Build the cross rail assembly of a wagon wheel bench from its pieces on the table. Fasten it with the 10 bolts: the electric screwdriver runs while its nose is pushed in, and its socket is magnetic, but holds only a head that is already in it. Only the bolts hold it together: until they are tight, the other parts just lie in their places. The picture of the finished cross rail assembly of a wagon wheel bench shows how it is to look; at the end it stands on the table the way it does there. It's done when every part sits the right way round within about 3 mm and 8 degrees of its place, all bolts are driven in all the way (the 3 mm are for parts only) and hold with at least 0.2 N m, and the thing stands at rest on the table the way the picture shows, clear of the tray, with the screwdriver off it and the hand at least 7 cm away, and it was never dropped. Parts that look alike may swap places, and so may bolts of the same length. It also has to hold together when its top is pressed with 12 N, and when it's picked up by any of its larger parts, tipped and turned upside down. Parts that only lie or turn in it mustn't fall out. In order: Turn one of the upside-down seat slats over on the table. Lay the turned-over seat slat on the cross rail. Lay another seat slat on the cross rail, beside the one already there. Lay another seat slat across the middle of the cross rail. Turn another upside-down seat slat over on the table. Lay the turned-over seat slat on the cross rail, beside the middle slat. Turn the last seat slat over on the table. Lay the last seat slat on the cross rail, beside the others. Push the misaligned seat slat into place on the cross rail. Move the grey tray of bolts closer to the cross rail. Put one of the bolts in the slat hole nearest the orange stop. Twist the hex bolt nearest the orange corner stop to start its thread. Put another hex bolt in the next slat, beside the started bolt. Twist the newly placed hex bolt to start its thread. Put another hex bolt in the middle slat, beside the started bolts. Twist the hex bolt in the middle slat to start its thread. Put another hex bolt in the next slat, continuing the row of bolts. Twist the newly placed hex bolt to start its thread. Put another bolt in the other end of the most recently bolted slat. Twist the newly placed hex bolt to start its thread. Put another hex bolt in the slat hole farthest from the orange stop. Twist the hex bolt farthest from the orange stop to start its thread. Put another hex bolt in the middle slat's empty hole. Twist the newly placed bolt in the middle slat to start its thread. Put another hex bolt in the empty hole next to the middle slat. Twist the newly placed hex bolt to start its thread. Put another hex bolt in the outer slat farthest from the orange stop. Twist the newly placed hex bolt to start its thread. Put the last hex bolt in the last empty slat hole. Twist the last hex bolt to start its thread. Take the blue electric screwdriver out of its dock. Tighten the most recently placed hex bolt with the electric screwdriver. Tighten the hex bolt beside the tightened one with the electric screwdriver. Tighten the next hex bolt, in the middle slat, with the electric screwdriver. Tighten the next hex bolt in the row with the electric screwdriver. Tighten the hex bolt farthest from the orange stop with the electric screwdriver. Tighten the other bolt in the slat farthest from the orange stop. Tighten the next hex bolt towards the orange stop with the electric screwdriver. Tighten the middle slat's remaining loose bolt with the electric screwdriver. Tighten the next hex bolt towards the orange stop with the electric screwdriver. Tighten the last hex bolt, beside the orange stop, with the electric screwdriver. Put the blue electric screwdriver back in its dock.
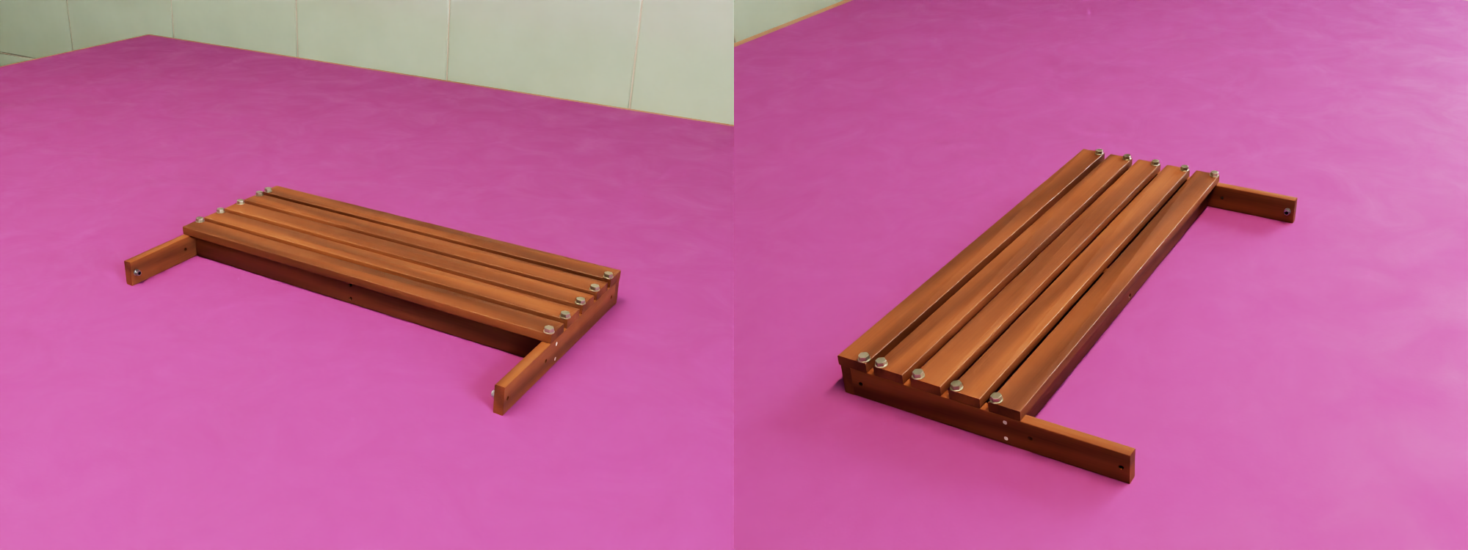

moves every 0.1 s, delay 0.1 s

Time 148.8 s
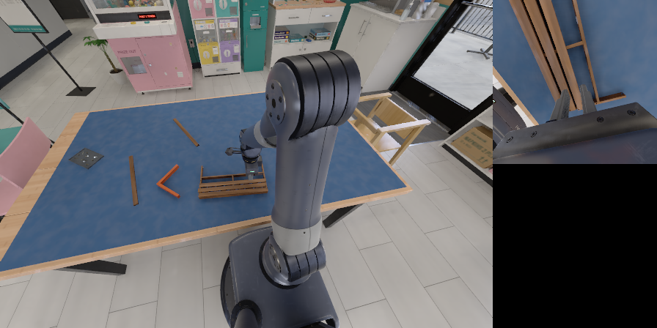C553 R503656348499600500490500599023e520530299

B500550500
B500556500
B500561501
B500565501
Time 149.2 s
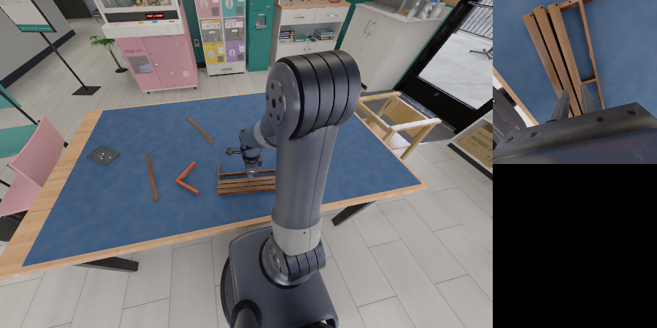C553 R498653345500600500490500600023e515528296

B500563500
B501561500
B501557500
B500552500
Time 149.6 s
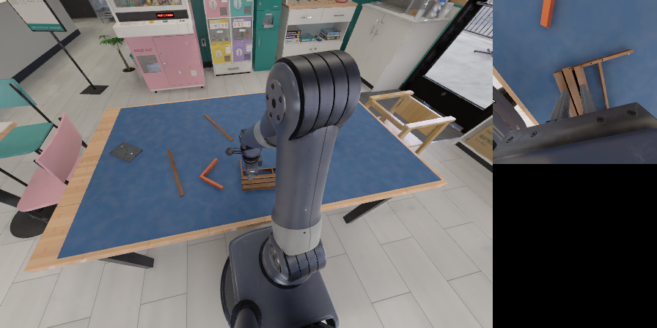C554 R495654352500600500490500600023e512528303

B499542500
B500532500
B500522500
B500510500
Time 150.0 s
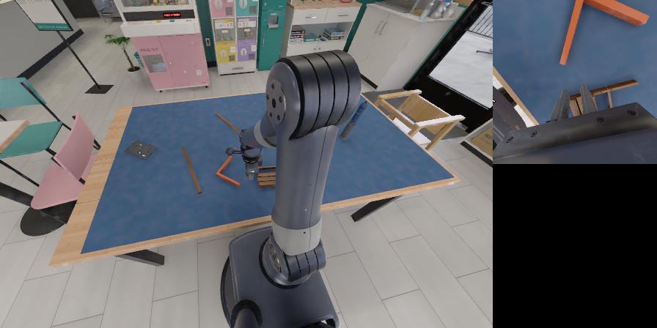C554 R501658349500600500491500600023e518532300

hold
hold
hold
hold
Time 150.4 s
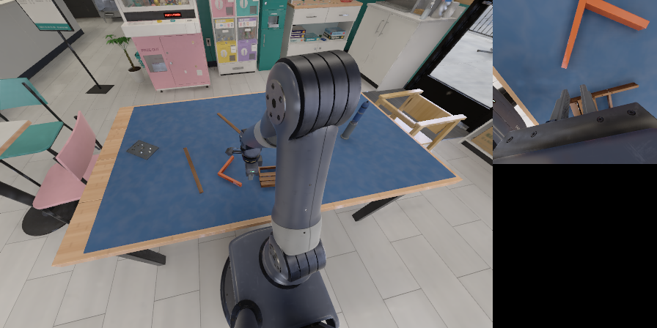C553 R504654353500600500491500600023e521529303

hold
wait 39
R500500500500500500507
R493500498
R484501496500501500500
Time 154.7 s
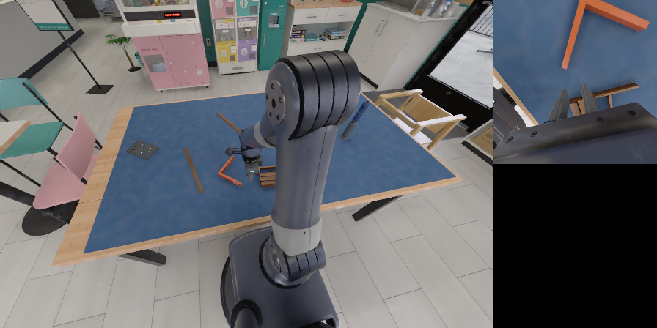C553 R503654353500600500491500600030e520529303

R473501493500509500500
R464502492500518500500
R458502491500526501500
R456503491500531501500
